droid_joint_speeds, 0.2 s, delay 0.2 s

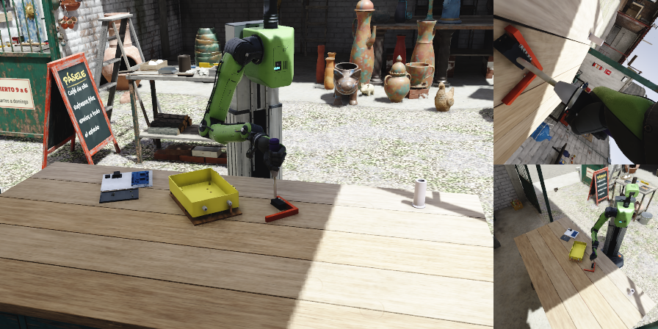R joints -5 26 113 -29 -65, 560 -327 943, 75 -64 -14, 63 77 -13, 0, tips 36 63 103, 20 35 73, 5 34 72, -9 30 67. Torso joints 717. Base. Camera 1939 -1205 1590, -81 46 -37, 50 86 -3

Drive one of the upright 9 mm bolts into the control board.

[-0.07, -0.07, 0.00, 0.08, -0.07, 1.00, 0.000, 0.000, 0.000, 0.000, 0.000, 0.000, 0.000, 0.000, 0.000, 0.000, 0.000, 0.000, 0.000, 0.000, 0.000, 0.00]
